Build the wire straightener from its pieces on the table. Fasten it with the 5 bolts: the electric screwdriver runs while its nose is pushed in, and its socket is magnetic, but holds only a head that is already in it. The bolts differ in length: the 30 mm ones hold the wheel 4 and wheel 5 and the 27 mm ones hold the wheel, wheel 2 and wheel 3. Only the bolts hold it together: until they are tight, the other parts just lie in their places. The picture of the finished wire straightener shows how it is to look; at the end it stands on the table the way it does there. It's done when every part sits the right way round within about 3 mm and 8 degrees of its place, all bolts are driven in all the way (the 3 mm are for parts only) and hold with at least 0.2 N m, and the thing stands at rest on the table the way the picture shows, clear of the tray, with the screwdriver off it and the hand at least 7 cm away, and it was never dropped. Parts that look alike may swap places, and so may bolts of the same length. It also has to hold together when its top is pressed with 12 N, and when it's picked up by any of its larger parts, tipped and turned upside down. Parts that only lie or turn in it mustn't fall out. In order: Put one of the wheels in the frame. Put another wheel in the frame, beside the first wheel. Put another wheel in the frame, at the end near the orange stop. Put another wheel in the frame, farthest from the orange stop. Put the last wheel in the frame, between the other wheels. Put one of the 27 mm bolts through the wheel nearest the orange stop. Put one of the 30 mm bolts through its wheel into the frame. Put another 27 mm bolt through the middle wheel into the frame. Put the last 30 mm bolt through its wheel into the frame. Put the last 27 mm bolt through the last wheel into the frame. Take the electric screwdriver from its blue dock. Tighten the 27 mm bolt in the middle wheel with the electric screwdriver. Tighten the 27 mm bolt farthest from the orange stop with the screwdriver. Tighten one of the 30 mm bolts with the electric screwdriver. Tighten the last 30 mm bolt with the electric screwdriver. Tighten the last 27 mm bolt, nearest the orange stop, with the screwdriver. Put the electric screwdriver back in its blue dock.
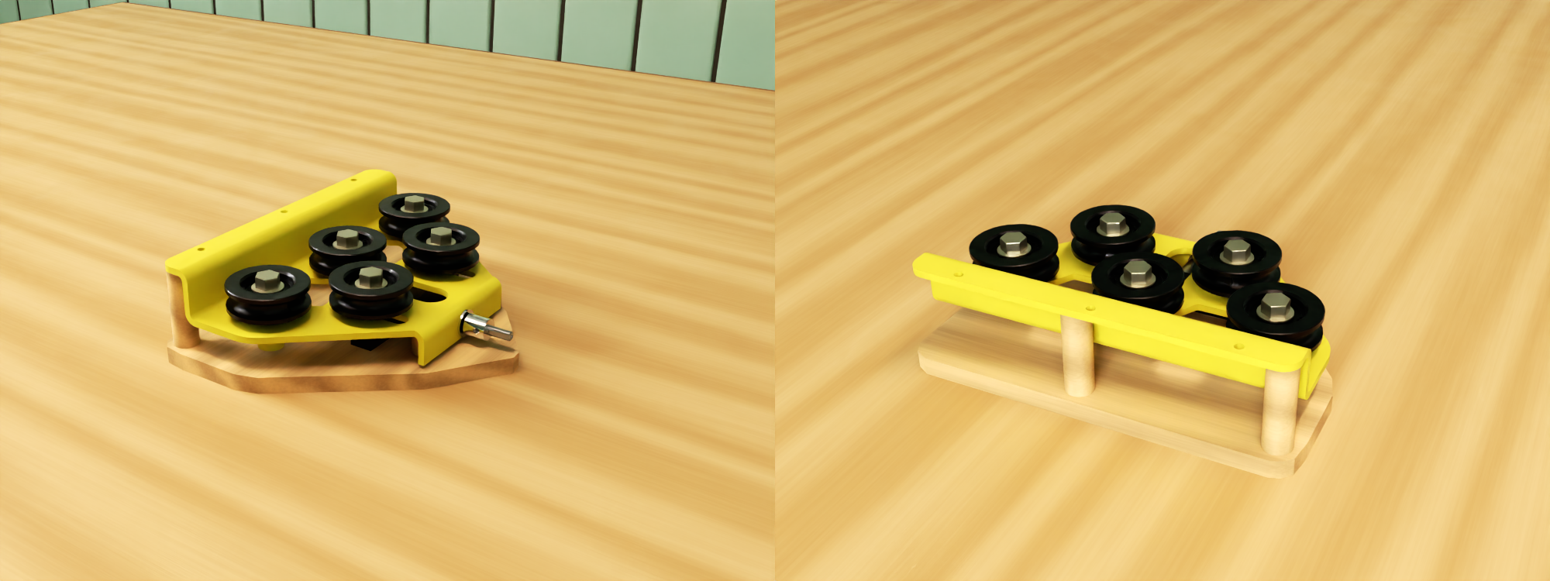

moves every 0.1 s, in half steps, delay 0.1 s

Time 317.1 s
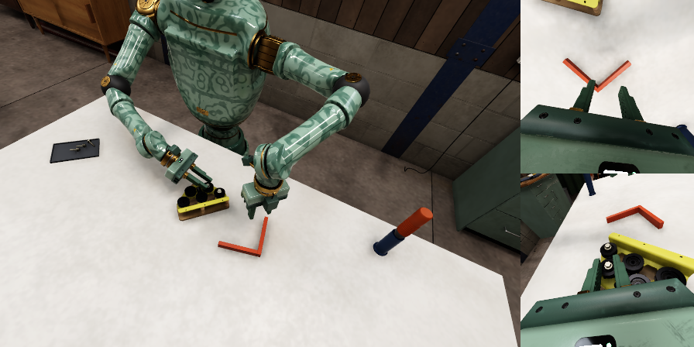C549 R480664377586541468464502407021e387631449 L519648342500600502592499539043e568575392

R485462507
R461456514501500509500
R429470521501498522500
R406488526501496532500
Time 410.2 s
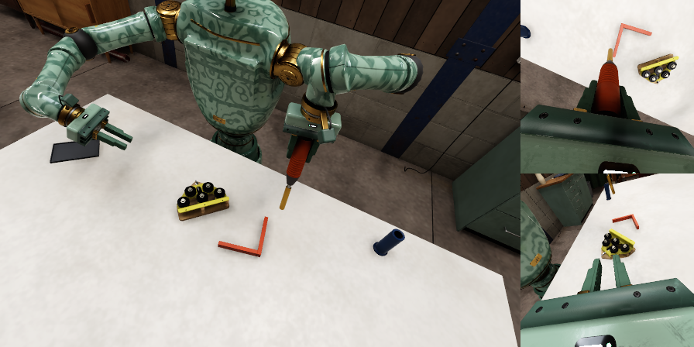C549 R423629381590542487484504401021e365601458 L534602355497600500401497510036e594559394

L437502511502462505500
L437502511502460507500
L438504512502460507500
L438504512502462505500e469496474
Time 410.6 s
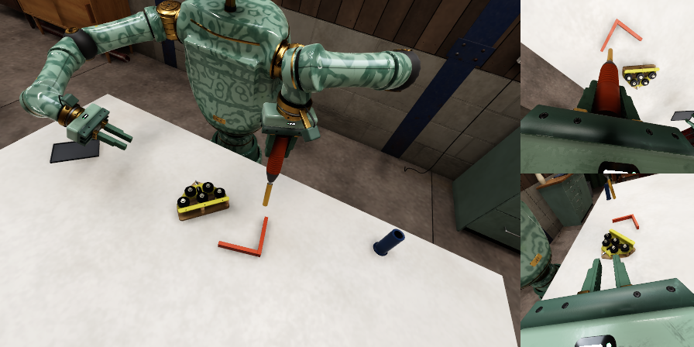C549 R423629381590542487484504401021e365601458 L521604358494600500402494481036e587556390

L439504510504462506500
L439504510504462506500
L441504511506462506500
L441502511504462506500
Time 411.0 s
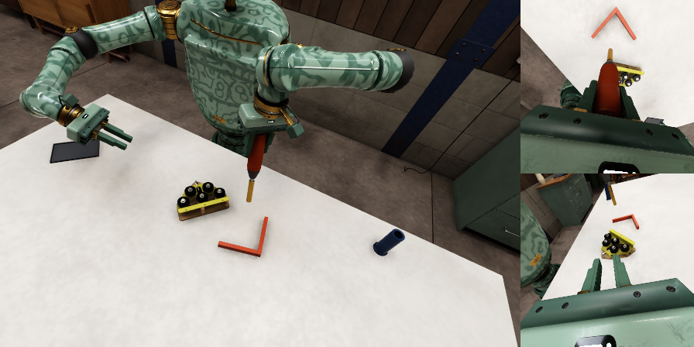C549 R423629381590542487484504401021e365601458 L508606360490600501411492455036e580555384

L439502510505462504500
L439502510505462504500
L437502511506462506500
L437502511506462506500e459502479
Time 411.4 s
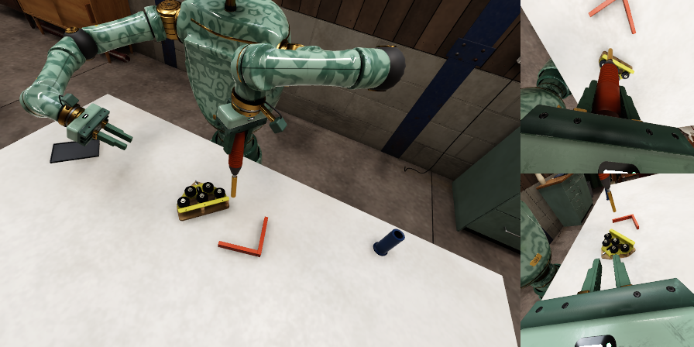C549 R423629381590542487484504401021e365601458 L495607362487599502428492431036e571553380

L438504512507462505500
L438504512507462505500
L438502512509462505500
L440504513509462505500
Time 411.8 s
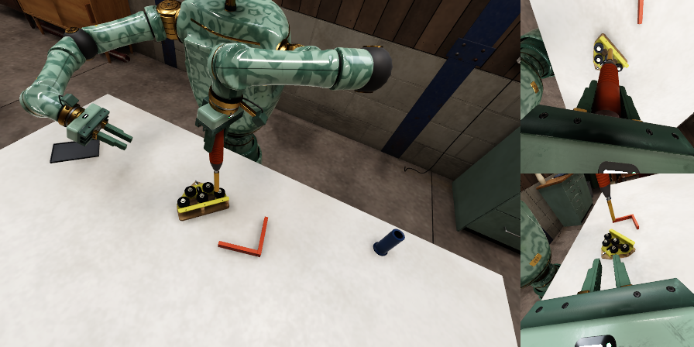C549 R423629381590542487484504401021e365600458 L482609365483599504450495414036e561552377

L448510509507466505500e461508484
L460518505505474504500
L473528503503484503500
L487538502
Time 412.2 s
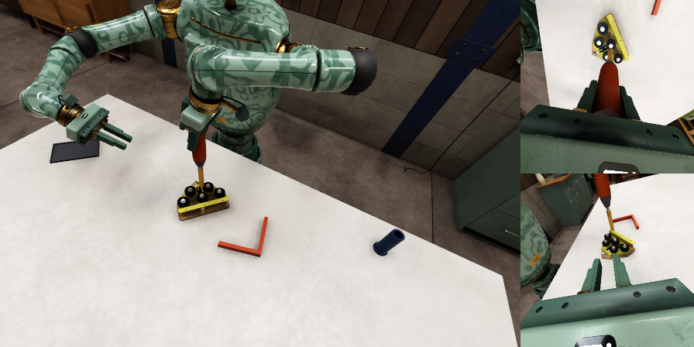C549 R423629381590542487484504401021e365600458 L472613367480598505470499405036e555555374

L496534501500498500500
L500516500
hold
hold
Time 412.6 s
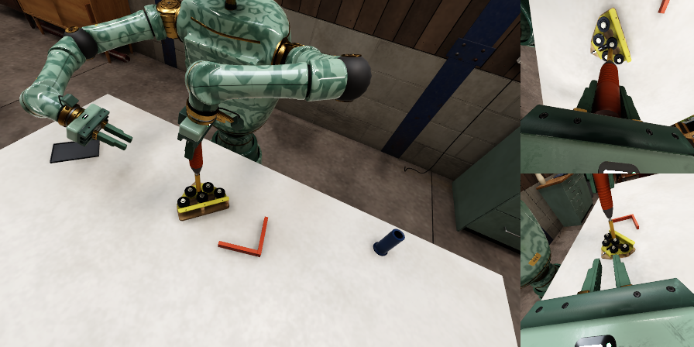C549 R423629381590542487484504401021e365600458 L471619367480598505472499404036e554557373

hold
hold
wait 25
L504500501
L511506498
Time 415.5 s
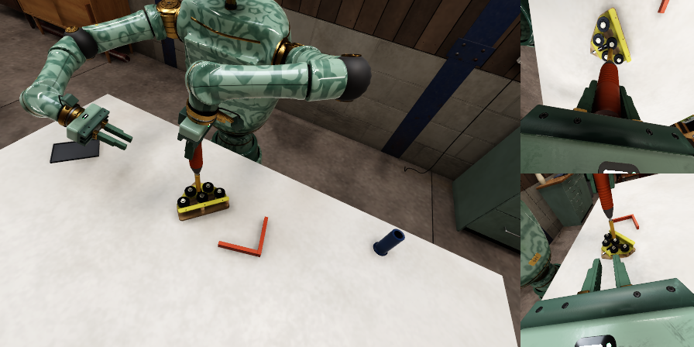C549 R423629381590542487484504401021e365600458 L471619367480598505472499404036e554557373

L519512494
L516512497
L508510501
L501504503
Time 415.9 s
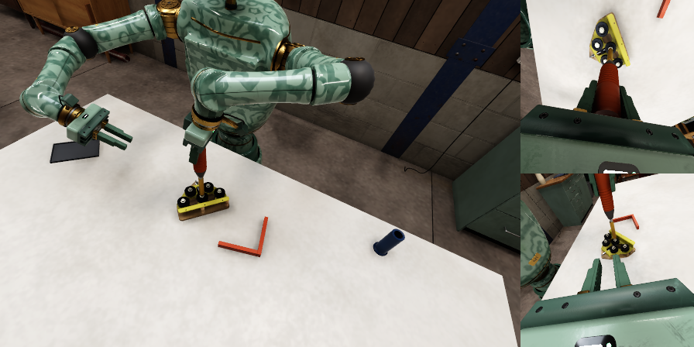C549 R423629381590542487484504401021e365600458 L474622366480598505472499404036e556558373

hold
hold
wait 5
L500502500
L498510499
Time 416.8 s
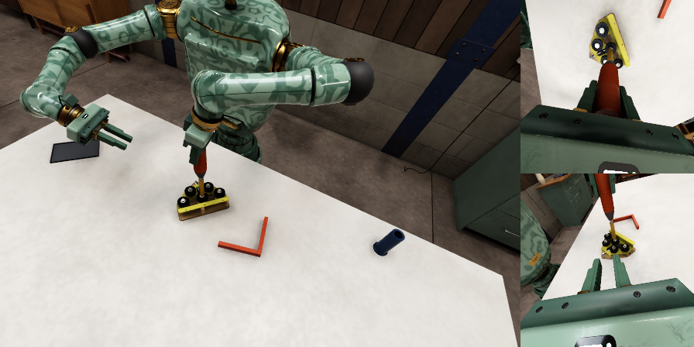C549 R423629381590542487484504401021e365600458 L474622366480598505472499404036e556558373

L499512502
L504512501
L506508502
hold
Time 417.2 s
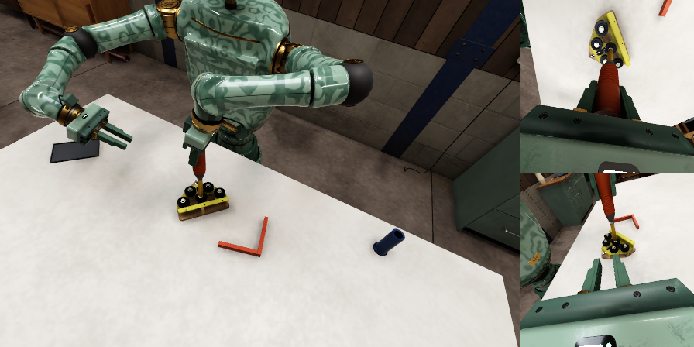C549 R423629381590542487484504401021e365600458 L473624366479598505472498404036e557559372

L504506501
L500502500
hold
L502506501
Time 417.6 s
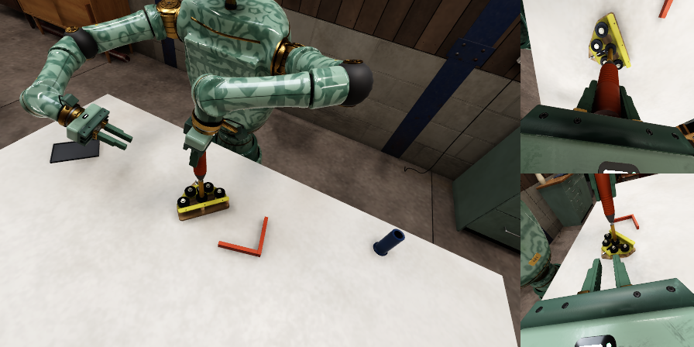C549 R423629381590542487484504401021e365600458 L474625366480598505472499404036e556559372

hold
hold
hold
hold
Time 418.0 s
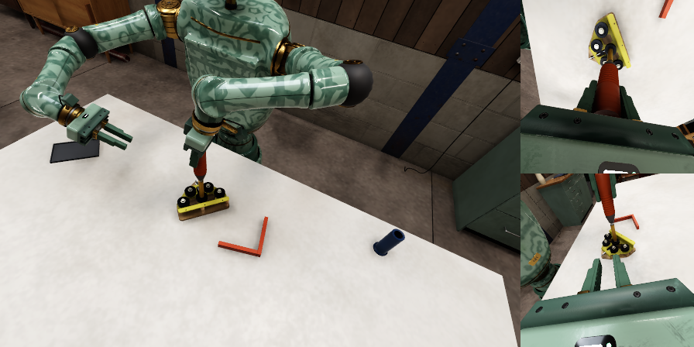C549 R423629381590542487484504401021e365600458 L474625366480598505472499404036e556559372

hold
hold
hold
L499506502
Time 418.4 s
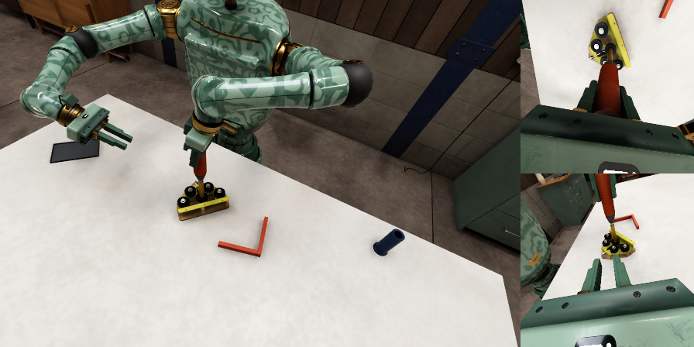C549 R423629381590542487484504401021e365600458 L474625366480598505472499404036e556559372

L499508502
L502508501
L502508501
L502508501
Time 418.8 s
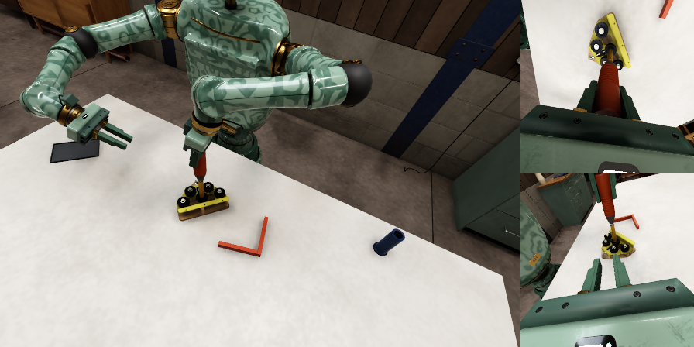C549 R423629381590542487484504401021e365600458 L474626366480598505472499404036e556560372

L500508500
L500510500
hold
hold
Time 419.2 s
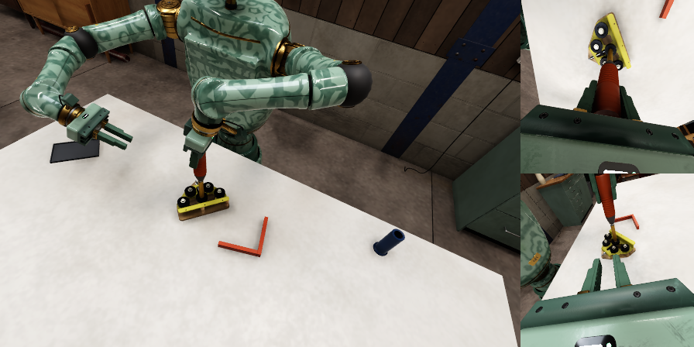C549 R423629381590542487484504401021e365600458 L473626366480598505472499404036e556560372

L502510501
hold
hold
L502510501
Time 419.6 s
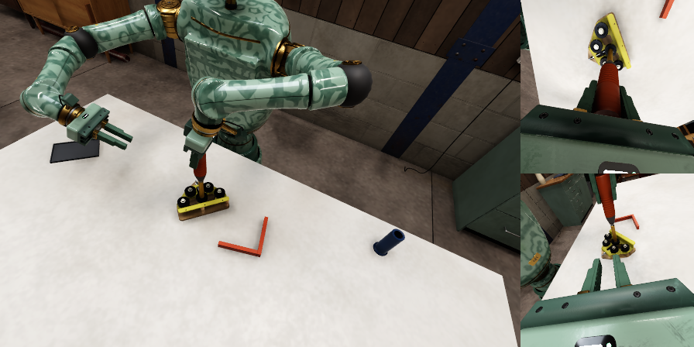C549 R423629381590542487484504401021e365600458 L474626366480598505472499404036e556560372

hold
L502510501
hold
L500510500
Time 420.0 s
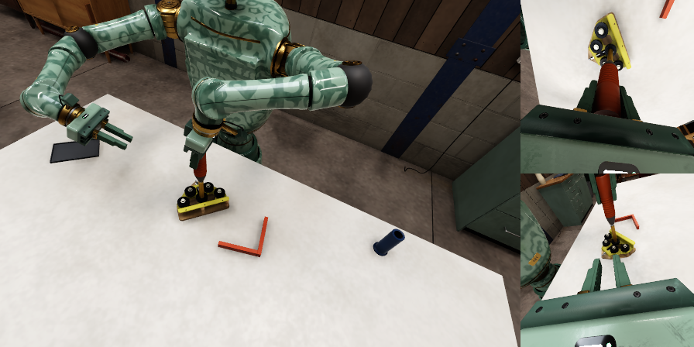C549 R423629381590542487484504401021e365600458 L474627366480598505472499404036e556560372

hold
L502510501
L502510501
hold
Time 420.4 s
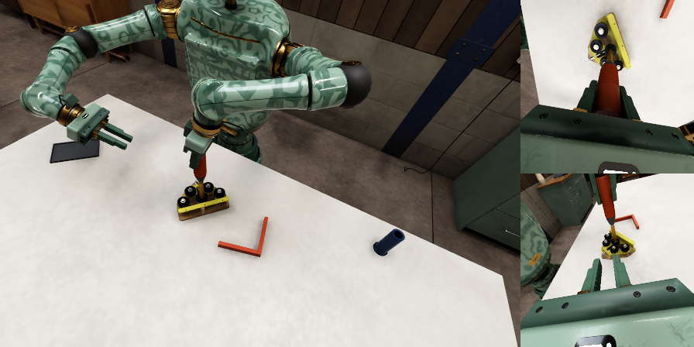C549 R423629381590542487484504401021e365600458 L474627366480598505472499404036e556560372

hold
L500510500
hold
hold
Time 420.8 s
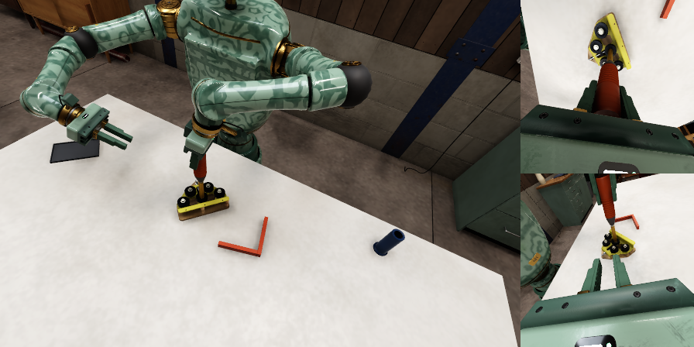C549 R423629381590542487484504401021e365600458 L473627366480598505473499404036e556560372

hold
hold
hold
hold
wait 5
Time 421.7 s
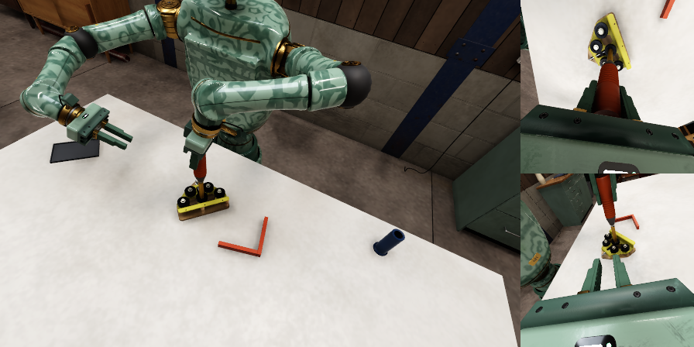C549 R423629381590542487484504401021e365600458 L473627366480598505472499404036e556560372

hold
hold
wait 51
L502500501
L501476503
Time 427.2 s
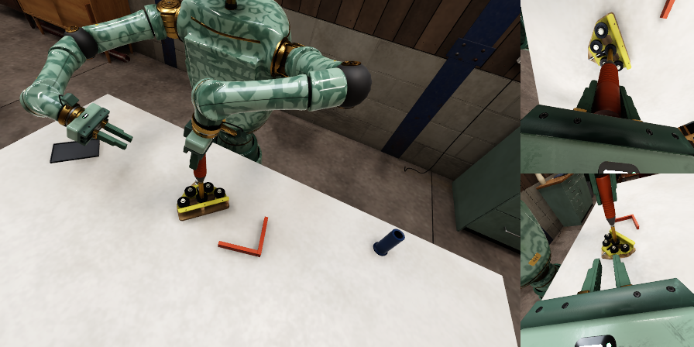C549 R423629381590542487484504401021e365600458 L473627366480598505472499404036e556560372

L501448503
L503424503
L503416503e505466515
L501426503
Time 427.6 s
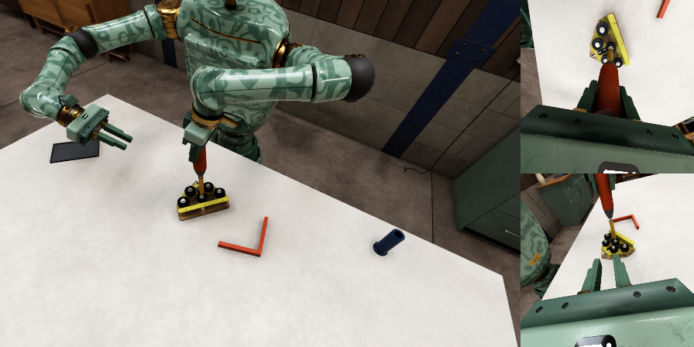C549 R423629381590542487484504401021e365600458 L474616366480598505472499404036e557554375

L498448499
L497474501
L499490502
hold
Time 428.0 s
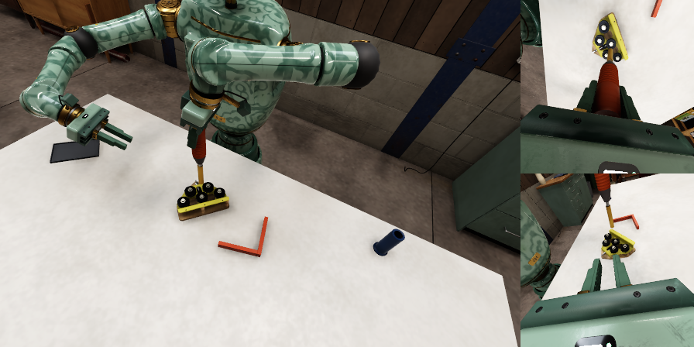C549 R423629381590542487484504401021e366600458 L474607366480598505472499404036e556551376

hold
hold
B500499500
B500491500
B500478500
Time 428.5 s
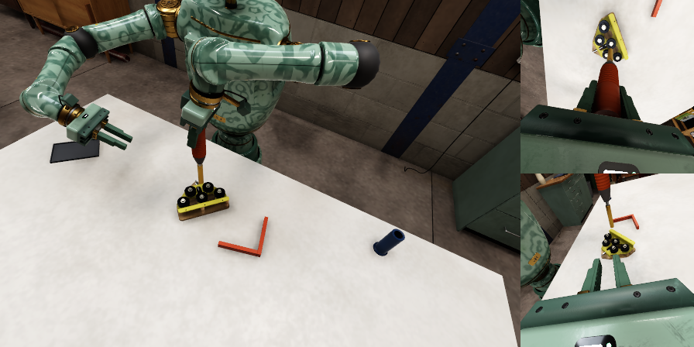C549 R423629381590542487484504401021e364600459 L473607366480598505472499404036e555551376

B500465500
B501456500
B501453500
B500456500
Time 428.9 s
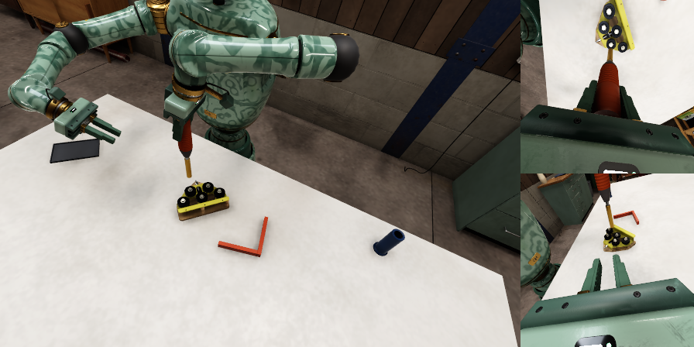C549 R409629388590542487484504401021e349600466 L459607373480598505472499404036e540551384

B500466500
B500481500
hold
hold
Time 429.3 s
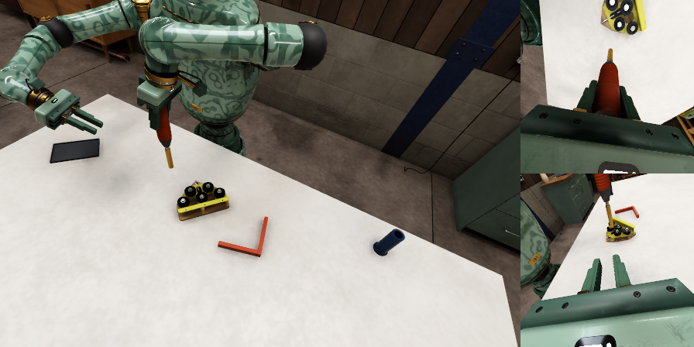C549 R398629393590542487484504401021e340600471 L448607379480598505472499404036e531551388

hold
hold
hold
hold
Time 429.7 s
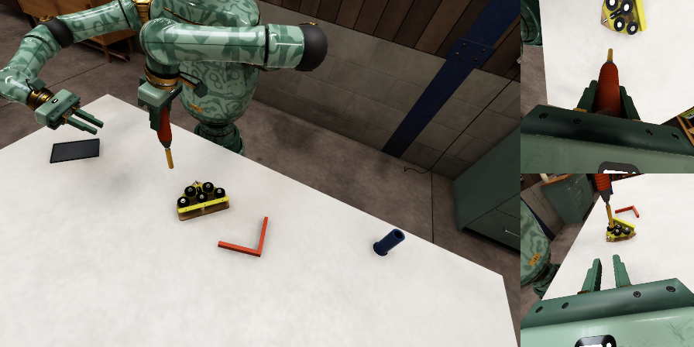C549 R398629393590542487484504401021e340600471 L448607379480598505472499404036e531551388

hold
hold
hold
hold
hold
